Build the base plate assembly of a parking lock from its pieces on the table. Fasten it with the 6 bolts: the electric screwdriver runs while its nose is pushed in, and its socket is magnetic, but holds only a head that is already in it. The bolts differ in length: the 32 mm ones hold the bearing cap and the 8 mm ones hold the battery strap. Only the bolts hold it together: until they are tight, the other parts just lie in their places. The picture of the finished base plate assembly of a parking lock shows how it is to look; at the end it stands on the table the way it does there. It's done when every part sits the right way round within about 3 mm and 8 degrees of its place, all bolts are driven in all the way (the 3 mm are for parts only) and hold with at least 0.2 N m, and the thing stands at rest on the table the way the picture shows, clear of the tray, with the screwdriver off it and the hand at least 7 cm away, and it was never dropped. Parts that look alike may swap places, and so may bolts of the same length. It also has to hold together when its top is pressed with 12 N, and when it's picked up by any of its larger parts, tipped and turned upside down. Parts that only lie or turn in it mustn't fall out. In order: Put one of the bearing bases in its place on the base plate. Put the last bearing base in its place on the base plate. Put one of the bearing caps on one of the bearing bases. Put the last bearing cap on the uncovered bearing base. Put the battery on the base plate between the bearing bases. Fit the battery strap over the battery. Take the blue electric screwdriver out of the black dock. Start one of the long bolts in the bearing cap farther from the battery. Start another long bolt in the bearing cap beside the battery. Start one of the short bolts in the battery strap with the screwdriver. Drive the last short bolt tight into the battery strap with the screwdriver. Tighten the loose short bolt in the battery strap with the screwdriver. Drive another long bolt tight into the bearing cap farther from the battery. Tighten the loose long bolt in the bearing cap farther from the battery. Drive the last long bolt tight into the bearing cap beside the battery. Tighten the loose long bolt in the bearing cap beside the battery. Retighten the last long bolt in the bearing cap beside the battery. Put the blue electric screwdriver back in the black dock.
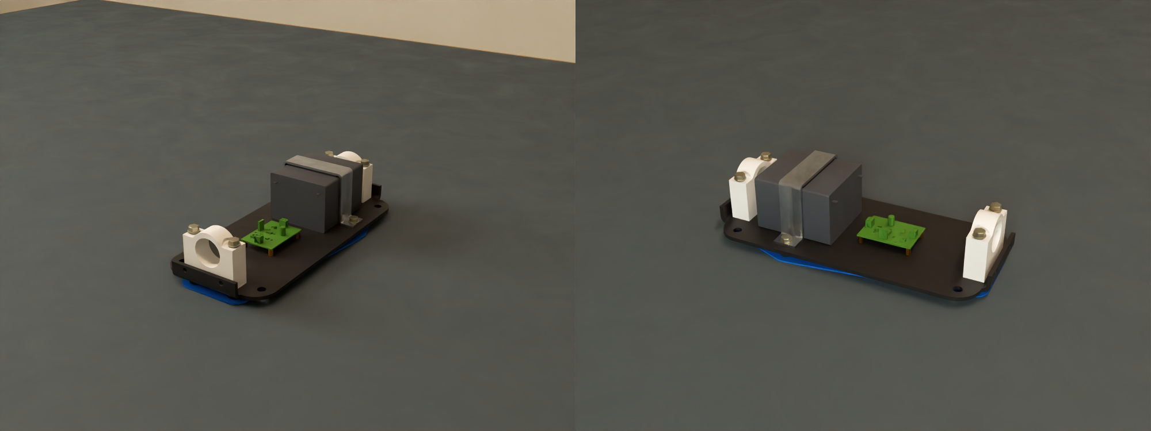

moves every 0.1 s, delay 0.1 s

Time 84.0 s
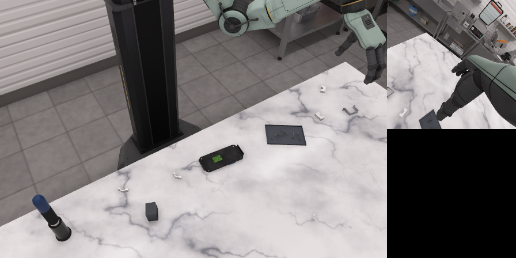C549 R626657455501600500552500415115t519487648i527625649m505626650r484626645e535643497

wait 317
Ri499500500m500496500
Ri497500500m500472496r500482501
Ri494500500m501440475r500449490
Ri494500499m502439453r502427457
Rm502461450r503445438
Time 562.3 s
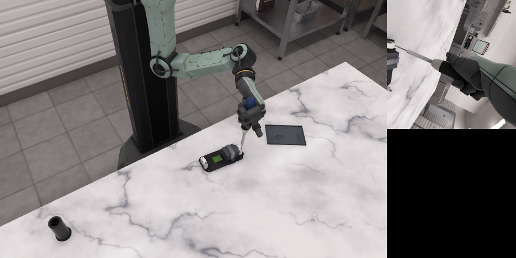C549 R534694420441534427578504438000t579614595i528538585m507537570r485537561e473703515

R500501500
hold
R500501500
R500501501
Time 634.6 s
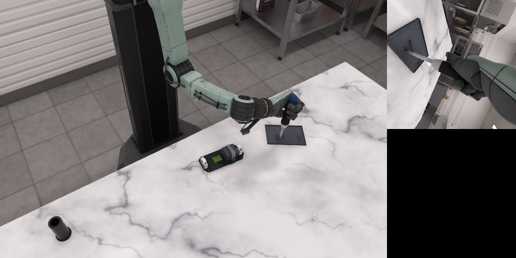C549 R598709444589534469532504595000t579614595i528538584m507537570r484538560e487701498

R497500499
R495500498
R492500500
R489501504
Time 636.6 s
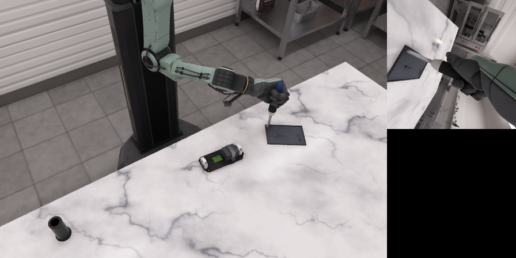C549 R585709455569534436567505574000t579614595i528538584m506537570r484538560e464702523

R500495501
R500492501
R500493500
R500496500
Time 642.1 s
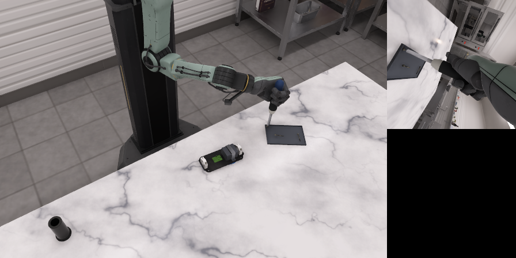C549 R585707455569533436567504574000t579614595i528538584m507537570r484538560e464702523

R506495490507501506500
R509500486511502509500
R511506483514503511500
R512509481515503512500
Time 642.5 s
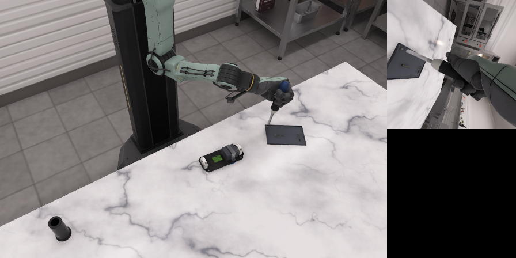C549 R588707451565545438568502573000t579614595i528538584m507537570r484538560e471703517

R512510481515502512500
R511512483514502512500
R509514484514503512500
R509516485515503512500
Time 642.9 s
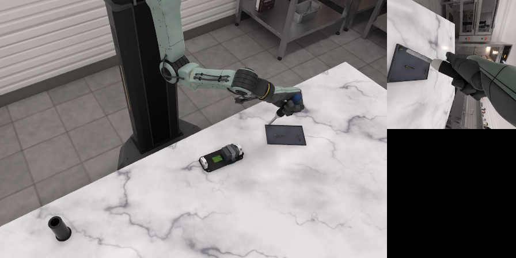C549 R593713443553567448571499570000t579614595i528538584m507537570r484538560e485702504

R508516486515503512500
R507518486514503512500
R507519487514502512500
R506520488514502512500
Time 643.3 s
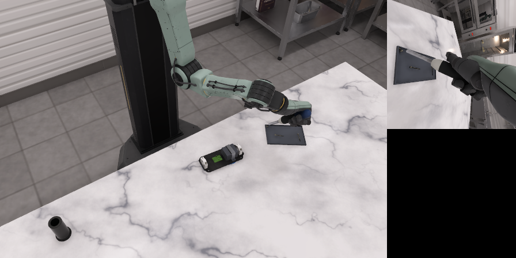C549 R596722437538585463575496566000t579614595i528538584m507537570r484538560e496699493

R504520489514503511500
R503521491514503511500
R502522492515503512500
R501523494514503512500
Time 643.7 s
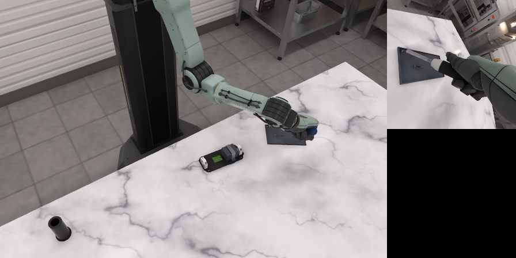C549 R597732433521596481578495563000t579614595i528538584m507537570r484538560e506693482

R500522495513502511500
R499519497510502508500
R498516498506501505500
R498512499
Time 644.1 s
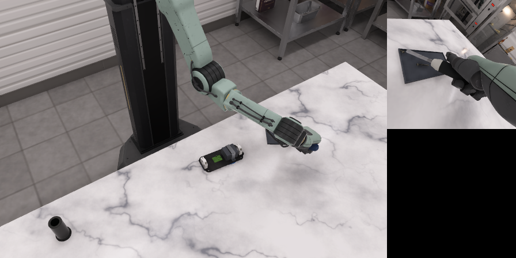C549 R597743431505600500581496559000t579614595i528538584m507537570r484538560e513686473

R499507500
hold
hold
R500499500
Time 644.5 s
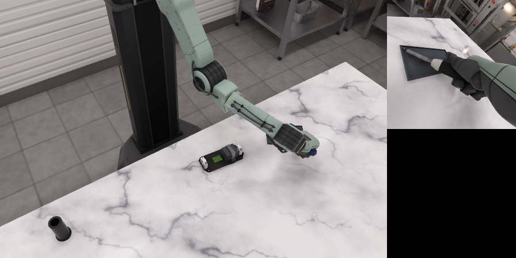C549 R596747431503600502581496559000t579614595i528538584m507537570r484538560e514685472

hold
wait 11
R500499500500500499500
hold
hold
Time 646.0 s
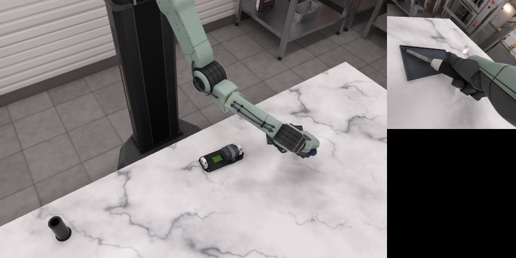C549 R596747431504600502581496559000t579614595i528538584m507537570r484538560e514686472

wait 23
R500499501
R499500503
R497500504
R497500504
R498499503
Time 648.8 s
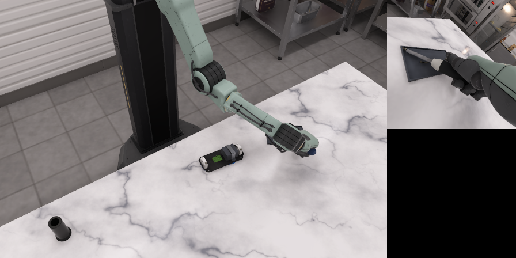C549 R596747432504600502581496559000t579614595i528538584m507537570r484538560e513686472

R499499503
R498499502498501502500
R496499500495503506500
R495499499493504509500
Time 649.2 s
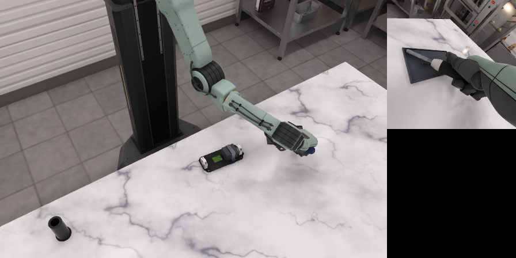C549 R595747433503600501581497558000t579614595i528538584m506537570r484538560e513687474

R495499499493505511500
R494499499492505511500
R495498499492504511500
R497497498494503509500
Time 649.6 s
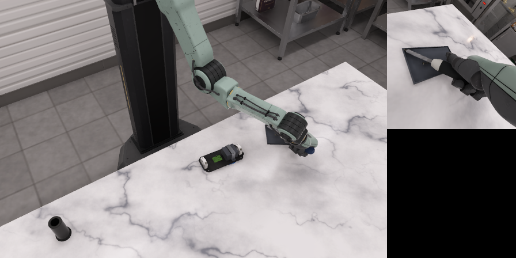C549 R592747432487599492584515552000t579614595i528538584m506537570r484538560e514688476

R498498499
R500498499499501501500
R501499497
R503499495
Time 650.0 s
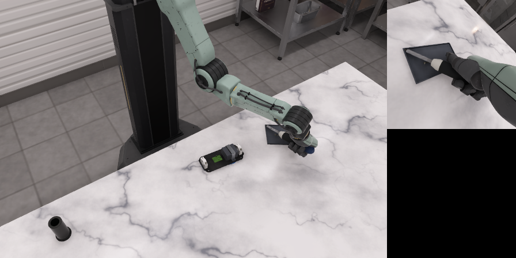C549 R591746431479597487584525548000t579614595i528538584m506537570r484538560e516687477

R504499494
R504498495
hold
hold
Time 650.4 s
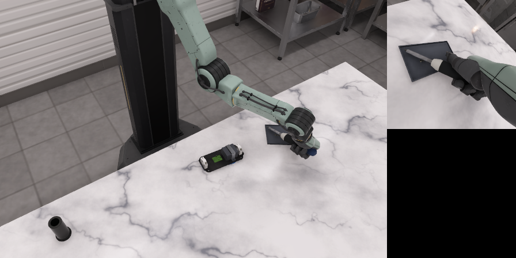C549 R592746429478597487584525548000t579614595i528538584m506537570r484538560e518686475

hold
hold
hold
hold
R500499500
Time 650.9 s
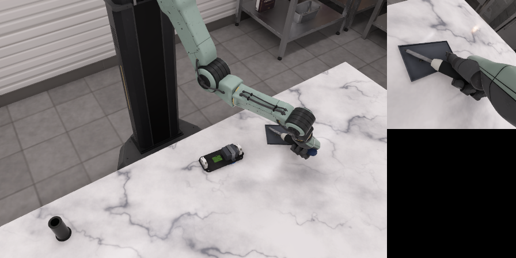C549 R592746429479597487584525548000t579614595i528538584m506537570r484538560e518686475

hold
hold
hold
hold
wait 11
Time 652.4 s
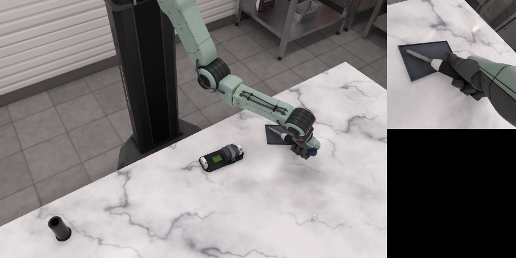C549 R592746429479597487584525548000t579614595i528538584m506537570r484538560e518686475

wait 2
R500496500
R500486500
R501474500499499498500
R502462502496496494500
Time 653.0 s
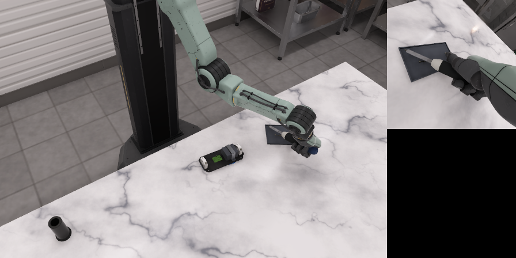C549 R593742429479597487584525548000t579614595i528538584m506537570r484538560e518686475

R499458501494494491500
R493463496493492489500
R488472490492492488500
R487476489492492488500
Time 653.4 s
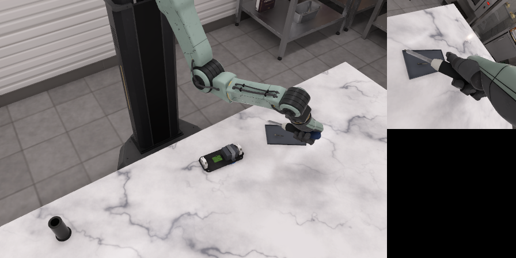C549 R592726427496597475582518554000t579614595i528538584m506537570r484538560e513689478

R488478490492492488500
R487479493491492488500
R486480495491492488500
R484480496492492488500
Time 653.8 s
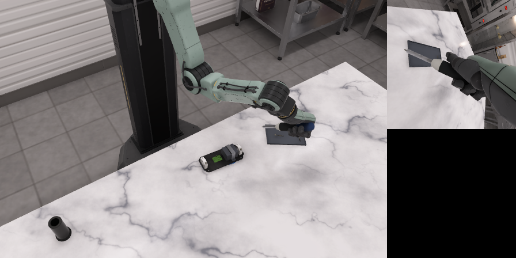C549 R587716423518591462578510562000t579614595i528538584m506537570r484538560e505693481

R483481496492491488500
R482483497491491487500
R482484498491492487500
R480485498492492488500
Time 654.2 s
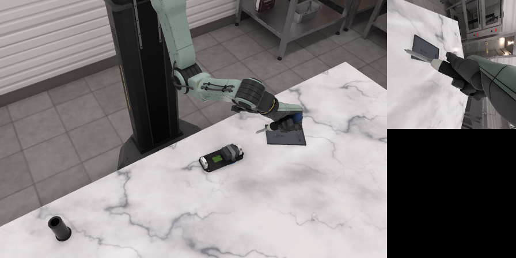C549 R580708421541579454570505571000t579614595i528538584m506537570r484538560e496697485

R479486498492492488500
R478487498492492488500
R477487497492492488500
R474488496491492488500
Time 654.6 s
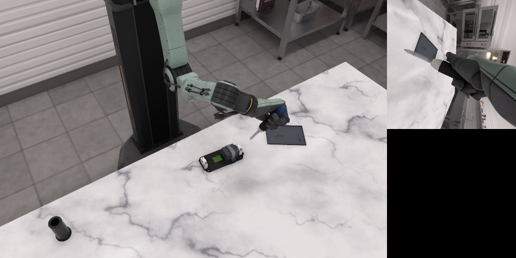C549 R571701420560563451562502579000t579614595i528538584m506537570r484538560e487700491

R471491496491492488500
R469493495491492488500
R469498492492492488500
R470507488494493491500
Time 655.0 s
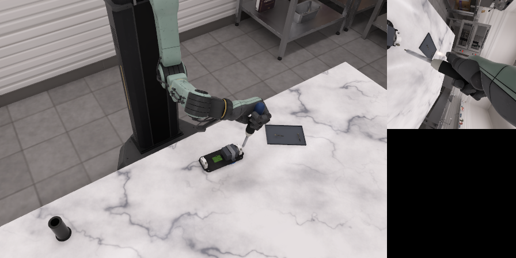C549 R559696419577542452552503585000t579614595i528538584m506537570r484538560e481701495

R476515487496496494500
R487518491
R496518497500499501500
R500510500
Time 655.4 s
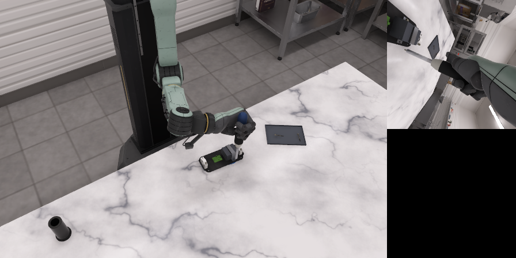C549 R551702414583532454548504588000t579614595i528538584m506537570r484538560e478701495

hold
hold
hold
hold
hold
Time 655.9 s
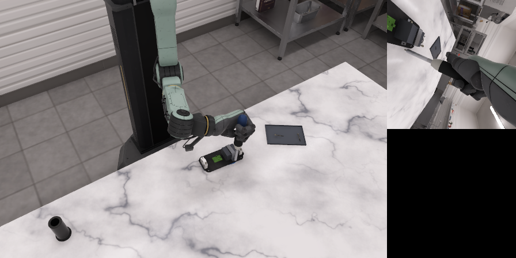C549 R551704414583533454547504588000t579614595i528538584m506537570r484538560e478701495

hold
hold
hold
hold
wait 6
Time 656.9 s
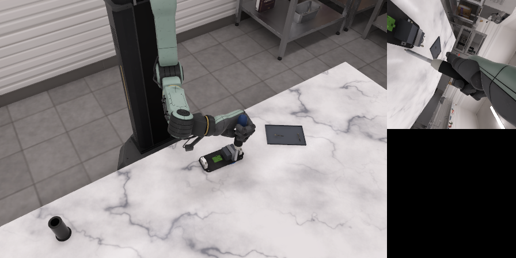C549 R551704414583533454547504588000t579614595i528538584m506537570r484538560e478701495

hold
hold
hold
hold
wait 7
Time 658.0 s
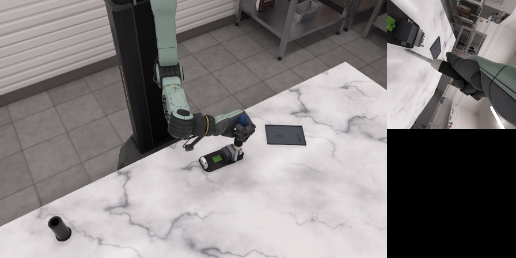C549 R551704414583533454547504588000t579614595i528538584m506537570r484538560e478701495

hold
hold
hold
hold
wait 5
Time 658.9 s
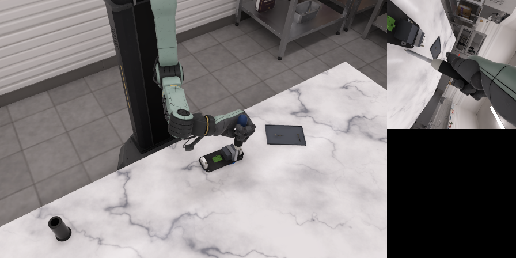C549 R551704414583533454547504588000t579614595i528538584m506537570r484538560e478701495

hold
hold
hold
hold
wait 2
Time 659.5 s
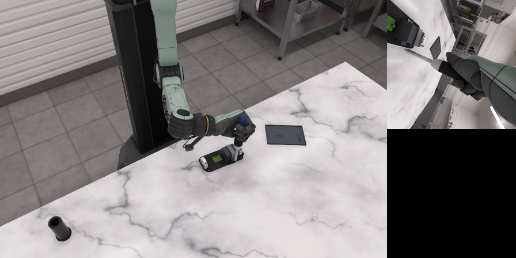C549 R551704414583533454547504588000t579614595i528538584m506537570r484538560e478701495

hold
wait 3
R499501503
R498503507
R498503508
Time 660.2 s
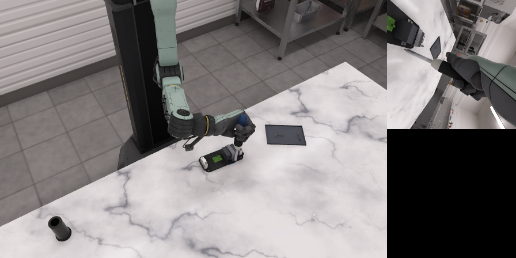C549 R551704415583533454547504588000t579614595i528538584m506537570r484538560e478702495

R499503506
R499503503
hold
hold
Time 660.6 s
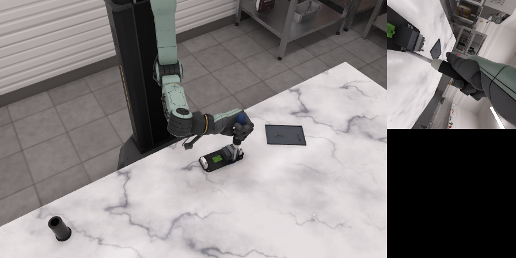C549 R550706417583533454547504588000t579614595i528538584m506537570r484538560e477702498

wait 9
R500500501
hold
R500501500
R500501500
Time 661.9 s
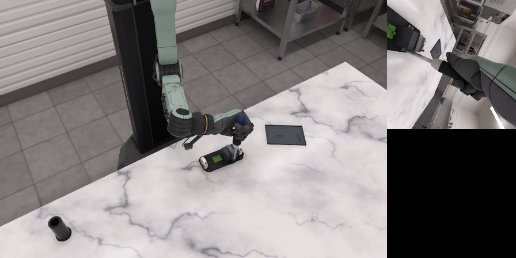C549 R550706417583533454547504588000t579614595i528538584m506537570r484538560e477702498

R500501500
R499501500
hold
R498499500
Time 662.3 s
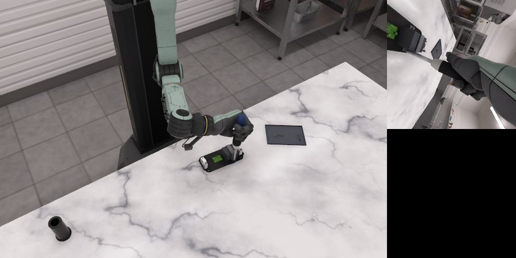C549 R550707417583533454547504588000t579614595i528538584m506537570r484538560e477702498

R498499499
R499500499
hold
hold
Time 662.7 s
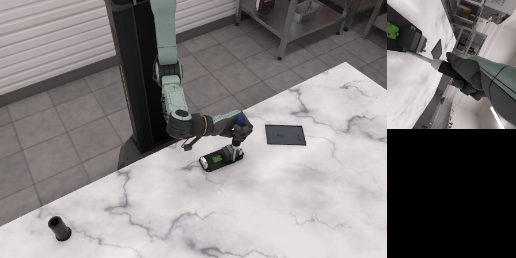C549 R550707417583533454547504588000t579614595i528538584m506537570r484538560e477702498

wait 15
R500501501
R500502501
R500502500
R500502499
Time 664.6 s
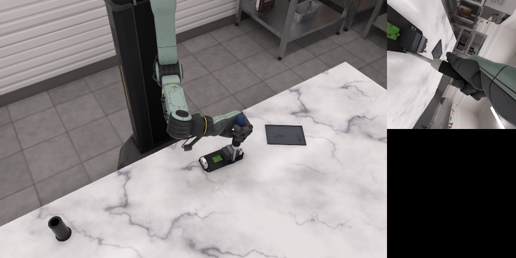C549 R550708417583533454547504588000t579614595i528538584m506537570r484538560e477702498

R501503499
R501504499
R501504499
R501503500
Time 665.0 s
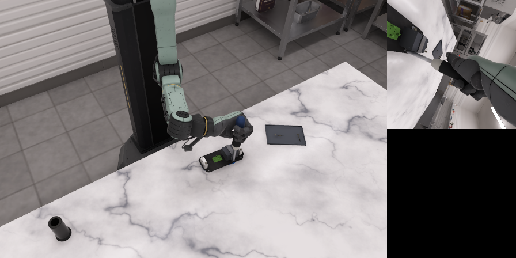C549 R550708417582534454547504588000t579614595i528538583m506537570r484538560e477702498

R501503500
hold
hold
R501502501
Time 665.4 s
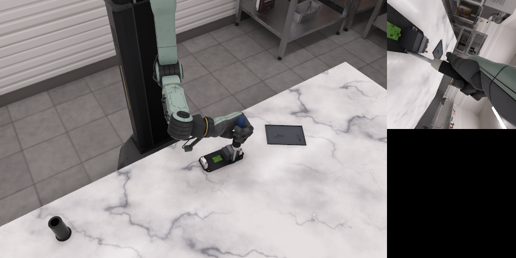C549 R550709417582534454547504588000t579614595i528538583m506537570r484538560e478702498

R500502501
hold
hold
hold
